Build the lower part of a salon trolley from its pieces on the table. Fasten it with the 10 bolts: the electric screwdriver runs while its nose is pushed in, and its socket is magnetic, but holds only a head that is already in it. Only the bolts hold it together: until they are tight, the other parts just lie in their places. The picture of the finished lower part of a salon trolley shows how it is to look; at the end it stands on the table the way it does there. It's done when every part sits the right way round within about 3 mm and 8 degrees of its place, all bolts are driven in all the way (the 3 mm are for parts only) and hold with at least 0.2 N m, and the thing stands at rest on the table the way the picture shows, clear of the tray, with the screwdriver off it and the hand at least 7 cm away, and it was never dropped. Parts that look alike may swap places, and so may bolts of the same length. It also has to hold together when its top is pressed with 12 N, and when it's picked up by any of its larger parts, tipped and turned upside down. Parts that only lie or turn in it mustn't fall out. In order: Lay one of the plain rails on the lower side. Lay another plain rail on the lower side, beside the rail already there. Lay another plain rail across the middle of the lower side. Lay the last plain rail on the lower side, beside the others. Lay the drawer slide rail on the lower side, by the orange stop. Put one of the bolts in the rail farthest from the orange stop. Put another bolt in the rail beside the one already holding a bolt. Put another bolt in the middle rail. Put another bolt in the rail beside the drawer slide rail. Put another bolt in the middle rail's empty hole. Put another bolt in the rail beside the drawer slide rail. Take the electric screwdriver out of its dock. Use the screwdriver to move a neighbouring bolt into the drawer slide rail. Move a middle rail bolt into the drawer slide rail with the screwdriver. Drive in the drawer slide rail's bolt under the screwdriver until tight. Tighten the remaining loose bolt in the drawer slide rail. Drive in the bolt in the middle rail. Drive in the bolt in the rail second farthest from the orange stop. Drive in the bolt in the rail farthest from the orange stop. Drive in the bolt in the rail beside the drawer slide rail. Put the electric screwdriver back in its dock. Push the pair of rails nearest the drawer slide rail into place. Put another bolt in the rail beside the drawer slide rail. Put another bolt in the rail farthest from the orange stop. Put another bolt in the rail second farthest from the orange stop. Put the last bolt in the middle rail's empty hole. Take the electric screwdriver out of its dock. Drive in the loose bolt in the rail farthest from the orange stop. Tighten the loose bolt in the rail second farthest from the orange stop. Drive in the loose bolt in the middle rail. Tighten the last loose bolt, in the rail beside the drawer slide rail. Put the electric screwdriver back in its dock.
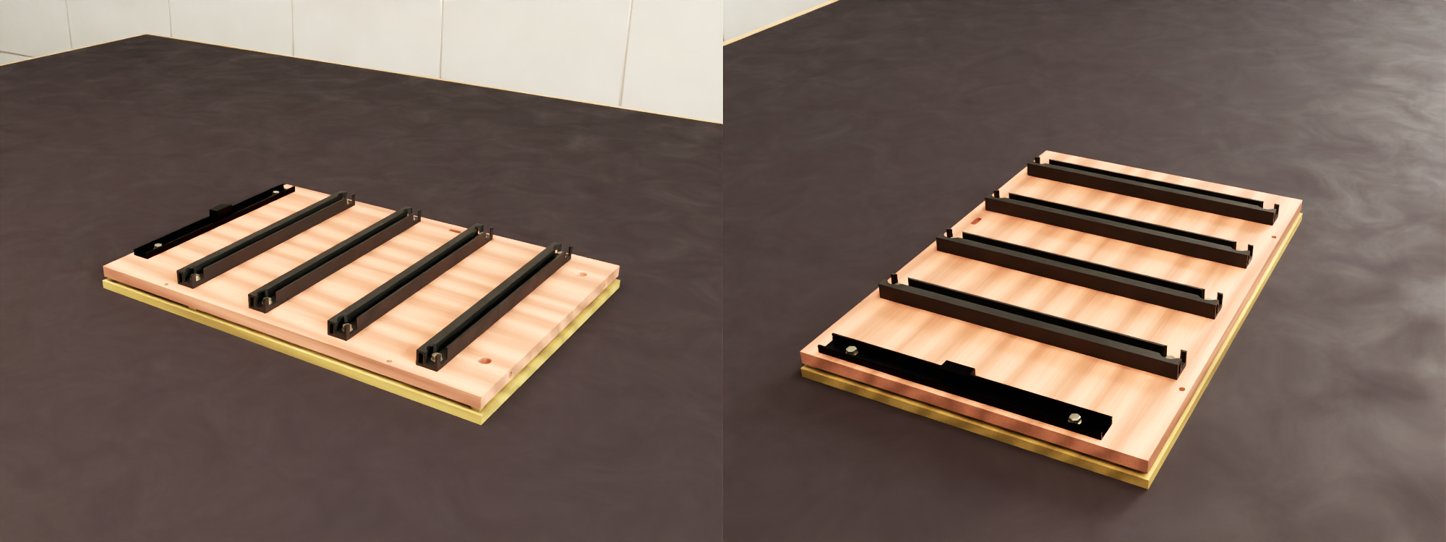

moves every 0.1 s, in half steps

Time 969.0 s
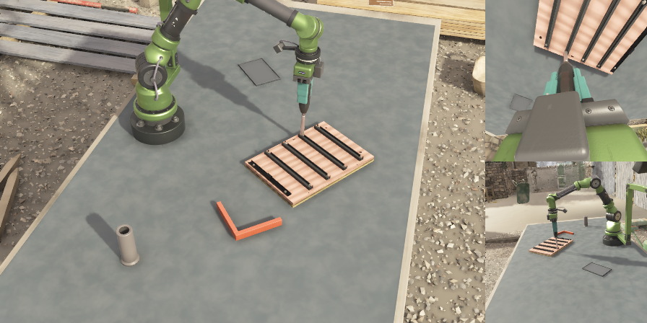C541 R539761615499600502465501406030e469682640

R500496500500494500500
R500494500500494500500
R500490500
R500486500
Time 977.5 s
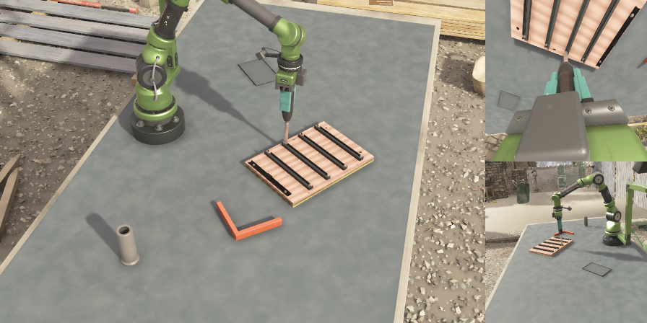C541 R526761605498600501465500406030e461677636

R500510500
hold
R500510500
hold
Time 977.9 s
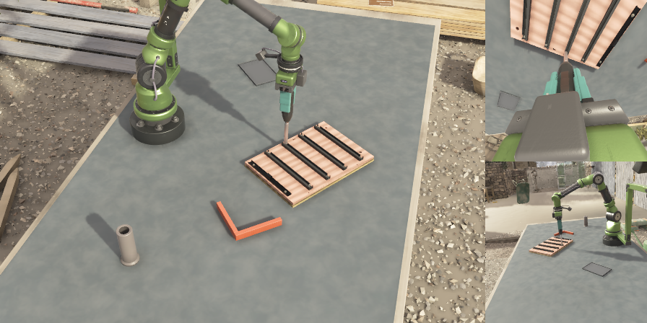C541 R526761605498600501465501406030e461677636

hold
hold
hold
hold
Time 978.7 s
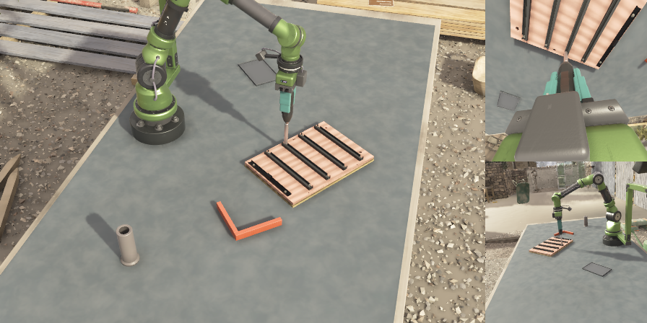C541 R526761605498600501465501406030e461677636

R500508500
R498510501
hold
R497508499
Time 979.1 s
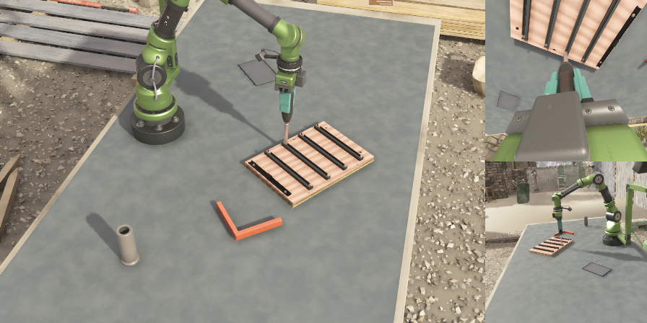C541 R526761605498600501465501406030e461677636

hold
hold
R500508500
hold
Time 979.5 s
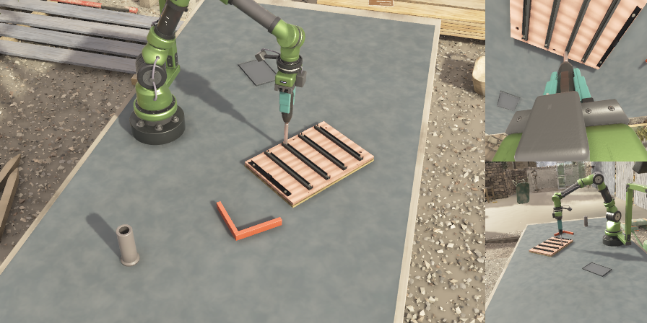C541 R526761605498600502465501406030e461677636

hold
R498508501
hold
hold
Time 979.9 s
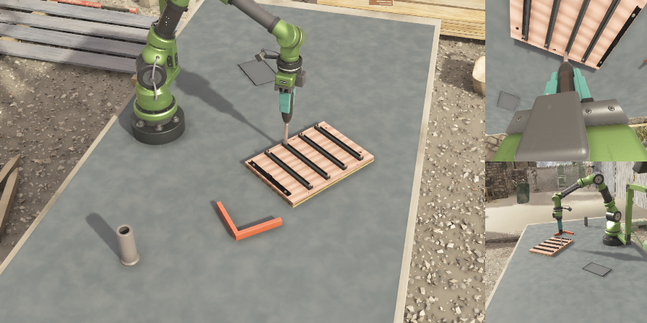C541 R526762605499600501465501406030e461677636

R500508500
hold
hold
R500508500
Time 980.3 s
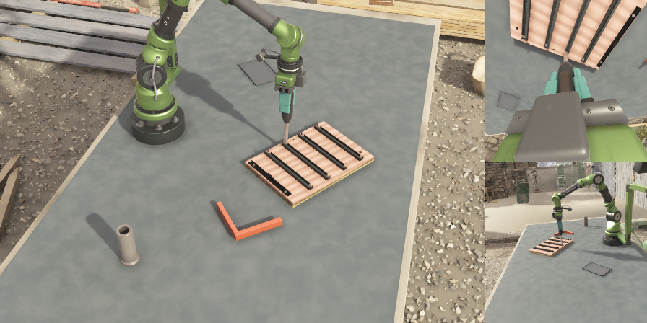C541 R526762605498600501465501406030e461677636

hold
R500508500
hold
R500508500
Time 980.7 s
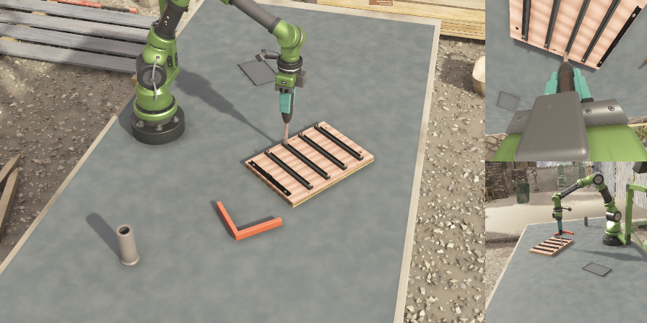C541 R526762605498600501465501406030e461677636

hold
R500510500
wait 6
R500508500
R500504500
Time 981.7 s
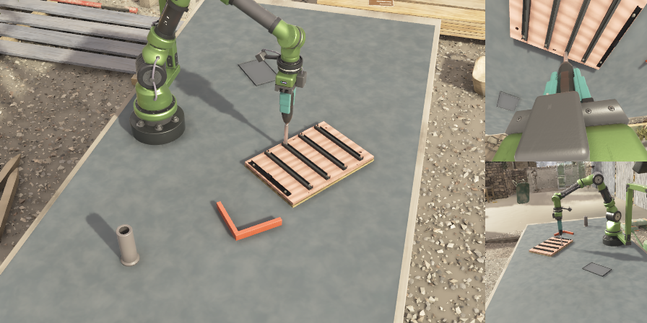C541 R526762605498600501465501406030e462677636

R501498502
R499496503499498498500
R498498501499496498500
R500498500500494500500
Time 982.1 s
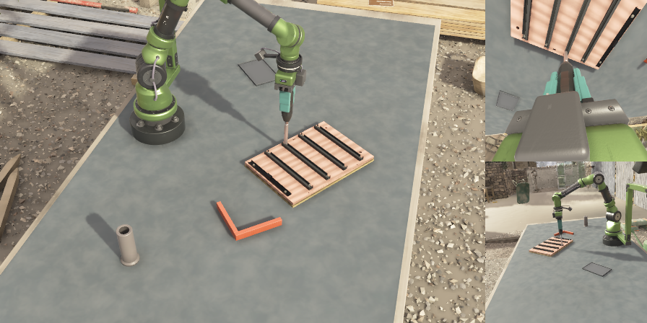C541 R526761605499600501466501406030e461676636

R501494502500494500500
R501490502
R500486500
hold
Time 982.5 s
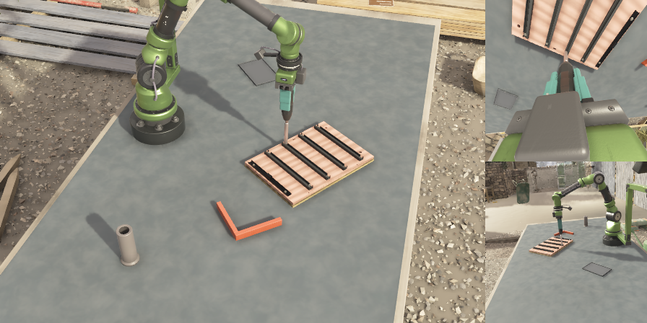C541 R526760605499600501469500405030e460676636

hold
R500498500
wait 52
R501490497
R503480495
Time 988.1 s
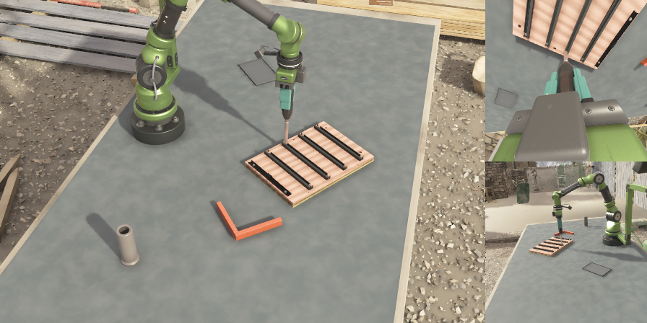C541 R526758605499600501469500405030e460676636

R514476479
R531480459
R543488443500502500500
R550494432500502500500
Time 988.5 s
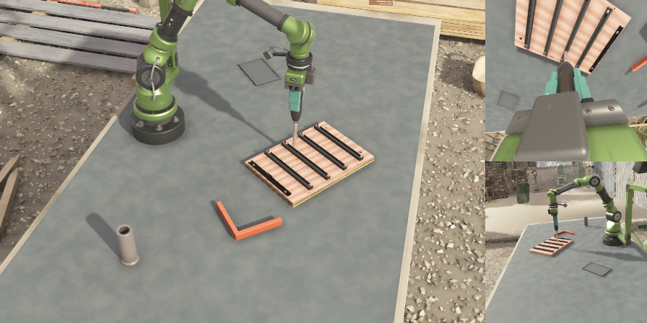C541 R533755596499600501468501405030e466679633

R553498427500502500500
R553500427500504500500e567550465
R555500428
R559498427
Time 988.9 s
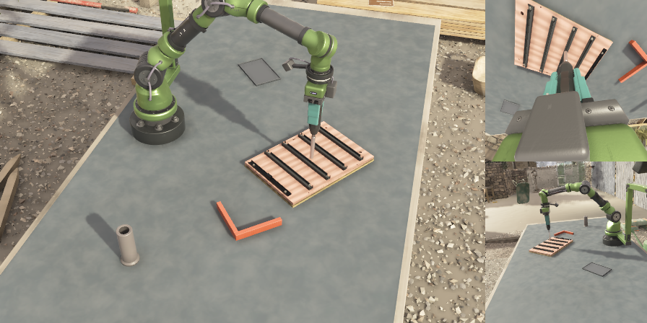C541 R545755581498600502466501406030e480690625

R555500433499502498500
R547506442
R531510459497502499500
R516512478
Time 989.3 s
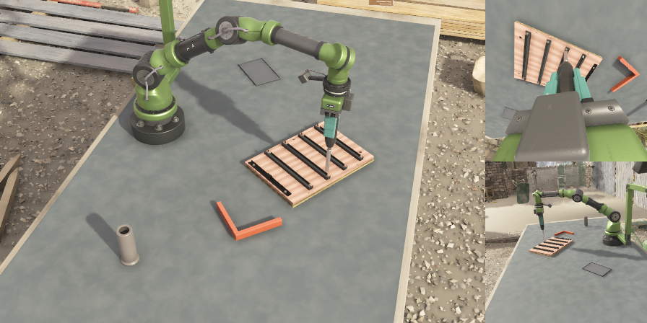C541 R554757570498600501465500406030e490704613

R506506494
R502502499
hold
hold
hold
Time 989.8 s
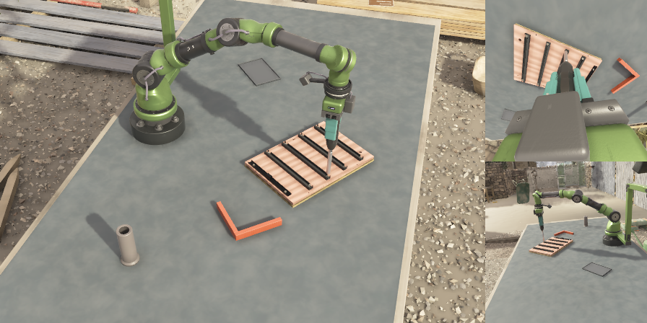C541 R554757570499600501465500406030e490705612

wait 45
R500500500
R499504498
R499506498
R499508498
R500508500
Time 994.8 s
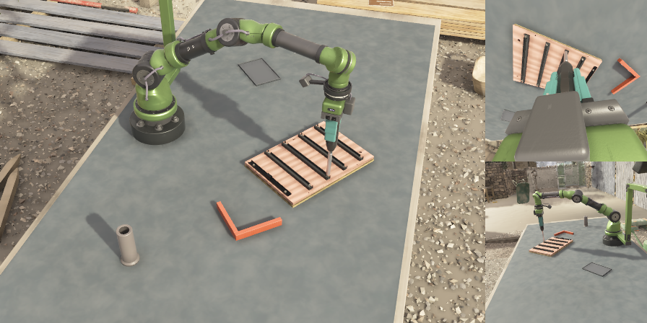C541 R554759569499600501465500406030e490705612

R498506501
R496504499
R496504499
R498502501
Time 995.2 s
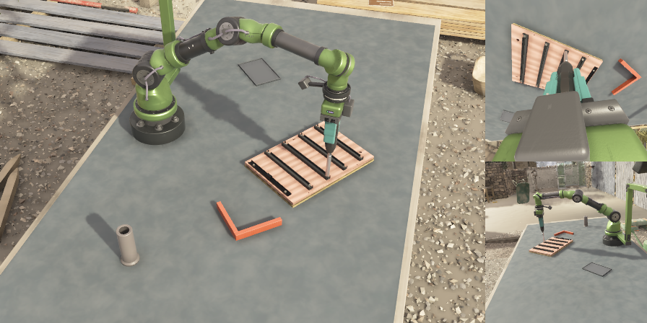C541 R554760569499600501465501406030e490705613

R499500504
R503500503
R505500503
R504500499
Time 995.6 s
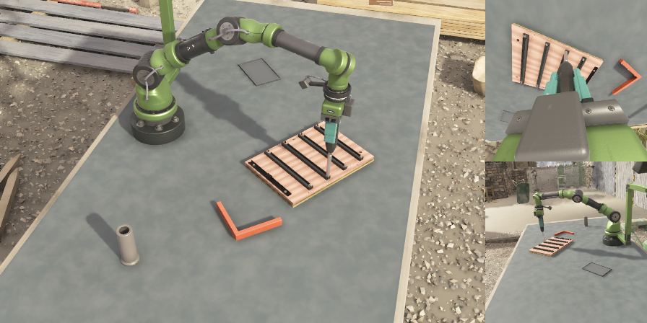C541 R554760570498600501465500406030e490705613

R503500497
R501500496
R500500494
R497500497
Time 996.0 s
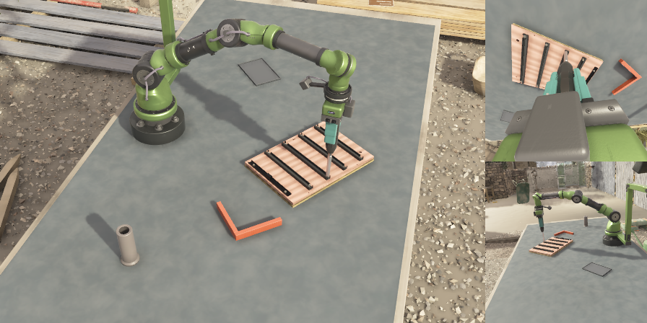C541 R554760569498600501465501406030e490706612

R497500497499500498500
R497500499
R501500502
R503500501
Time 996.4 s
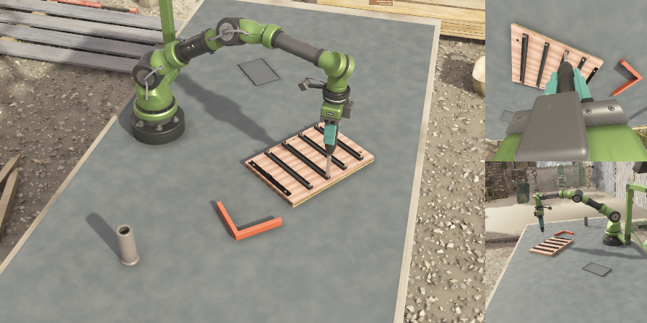C541 R554761569499600502465501406030e490705613

R503502501
R500504500
R501506502
hold
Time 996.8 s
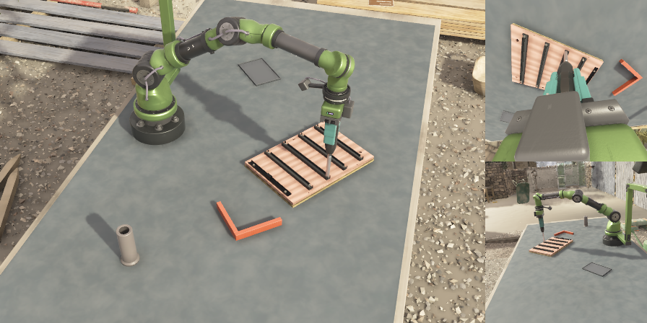C541 R554761569499600501465501406030e490705613

R500506500
hold
hold
R500506500
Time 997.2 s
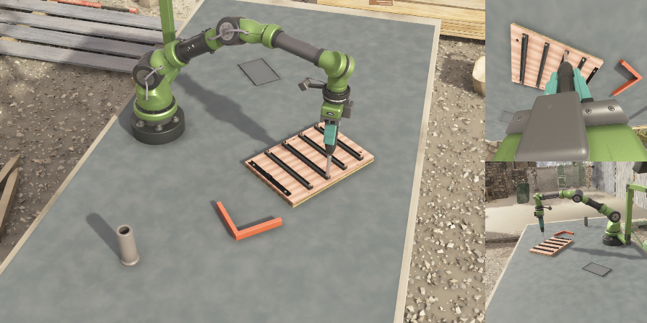C541 R554761569499600501465501406030e490705613

R500508500
hold
hold
hold
